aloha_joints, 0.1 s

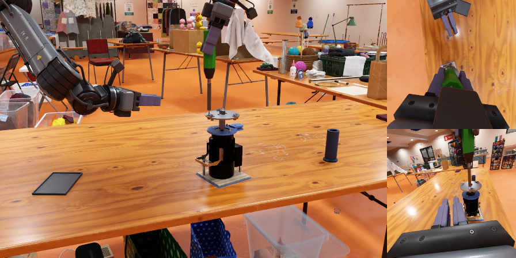R joints 0 37 -34 73 -70 33 160, 248 -120 1013, -8 98 -17, 100 8 0, 12. L joints 73 29 -99 116 -64 -9 53, 308 18 1150, -17 -31 -94, -87 49 0, 37. Torso joints 718. Base. Camera 1160 -602 1236, -79 53 -29, 56 83 -1
[1.277, 0.510, -1.721, 2.031, -1.117, -0.156, 0.923, 0.39, 0.005, 0.638, -0.602, 1.283, -1.214, 0.582, 2.786, 0.13, 0.718, 0.000, 0.000, 0.000]

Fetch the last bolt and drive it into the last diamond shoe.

[1.276, 0.510, -1.721, 2.028, -1.115, -0.156, 0.920, 0.00, 0.005, 0.638, -0.602, 1.282, -1.214, 0.582, 2.786, 0.13, 0.718, 0.000, 0.000, 0.000]
